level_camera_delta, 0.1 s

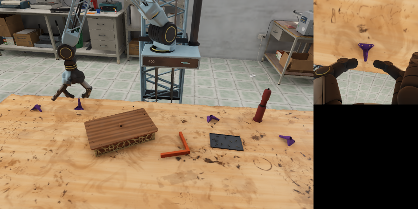R -439 641 1015, 1 100 0, -100 1 -4, 40, tips 0 -33 158, 30 125 157, 0 30 160, -30 125 157. Camera 702, 1 56 83, 100 -2 0

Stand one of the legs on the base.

R500501500500500500499t500502500i500500500m500498500r500500500
